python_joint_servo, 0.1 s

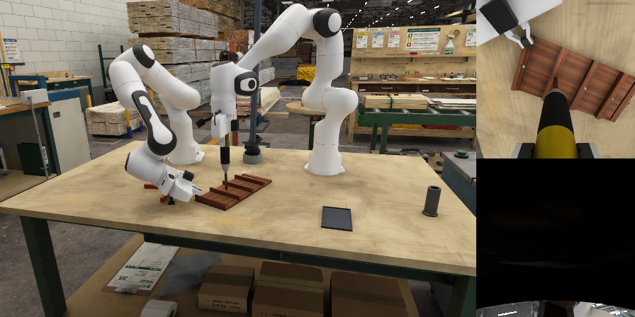R joints -28 49 43 123 40 44 39, 504 -100 40, -35 79 -50, -92 -40 -1, 0. L joints 30 5 14 129 -2 46 -45, 440 -9 225, 0 0 -100, -100 0 0, 35. Camera 1548 340 538, -92 -25 -31, -25 97 -2
right.servo_j([-0.489, 0.848, 0.746, 2.151, 0.698, 0.772, 0.683])
right.gripper.move(0.000)
left.servo_j([0.528, 0.091, 0.245, 2.255, -0.029, 0.803, -0.779])
left.gripper.move(0.035)

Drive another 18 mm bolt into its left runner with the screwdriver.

right.servo_j([-0.484, 0.856, 0.741, 2.149, 0.695, 0.763, 0.683])
left.servo_j([0.526, 0.096, 0.243, 2.256, -0.031, 0.795, -0.781])
left.gripper.move(0.028)
